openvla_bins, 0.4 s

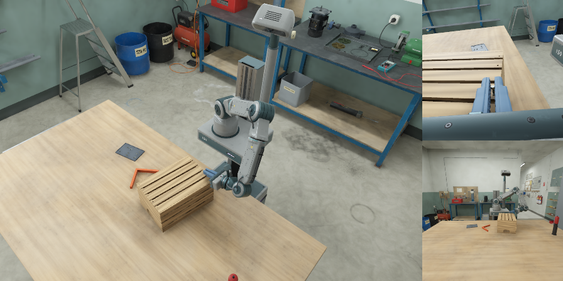R -22 154 1546, -71 -29 64, 68 -48 55, 6. Base. Camera 1351, 2 -73 -68

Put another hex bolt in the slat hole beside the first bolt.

128 130 130 128 128 128 0 128 128 128
